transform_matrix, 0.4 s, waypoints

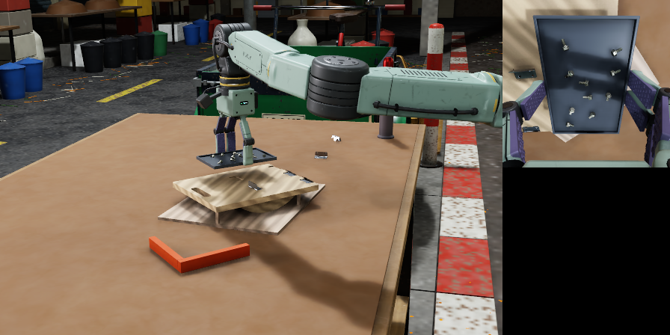R 817 -117 91, 0 0 -100, 68 -73 0, 96. Base. Camera 384 1264 483, 27 -92 -28, -96 -27 -2
matrix: 0.731 0.682 0.002 0.817 0.682 -0.731 0.003 -0.117 0.003 -0.001 -1.000 0.091; gripper: 0.096
base: 0.000 0.000 0.000

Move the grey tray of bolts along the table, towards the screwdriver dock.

matrix: 0.732 0.682 0.000 0.817 0.682 -0.732 0.003 -0.118 0.002 -0.003 -1.000 0.094; gripper: 0.084
base: -0.001 -0.077 0.000
